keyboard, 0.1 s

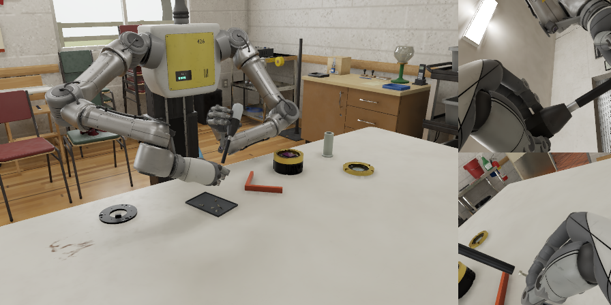R -36 439 1030, 37 44 82, 89 10 -45, 0, tips 19 45 122, 20 56 123, 7 48 68, -11 46 61. L 5 316 1122, 60 -18 -78, 73 52 45, 27, tips 15 -29 134, 25 -73 135, 7 -73 135, -12 -72 131. Base. Camera 583, -1 35 94, 100 2 0

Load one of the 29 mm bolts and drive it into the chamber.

L> x15
